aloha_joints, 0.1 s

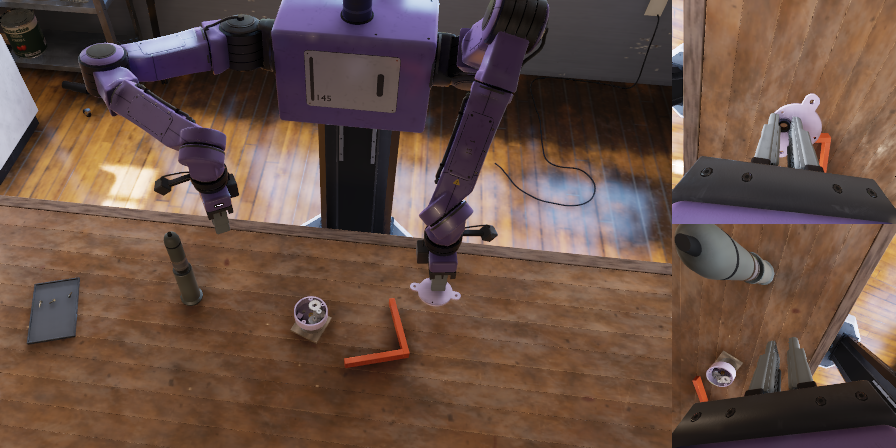R joints 99 62 87 119 -47 -113 -27, 438 -227 937, 1 1 -100, -86 -50 -1, 15. L joints 146 8 11 111 -14 -45 -47, 475 220 873, 1 6 -100, 99 11 2, 15. Torso joints 688. Base. Camera 1179 113 1923, -61 -9 -79, -14 99 0
[2.551, 0.139, 0.190, 1.937, -0.251, -0.785, -0.814, 0.16, 1.727, 1.090, 1.524, 2.076, -0.817, -1.968, -0.469, 0.16, 0.688, 0.000, 0.000, 0.000]

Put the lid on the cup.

[2.491, 0.036, 0.314, 1.830, -0.178, -0.852, -0.745, 0.00, 1.726, 1.090, 1.524, 2.074, -0.815, -1.968, -0.470, 0.16, 0.688, 0.000, 0.000, 0.000]
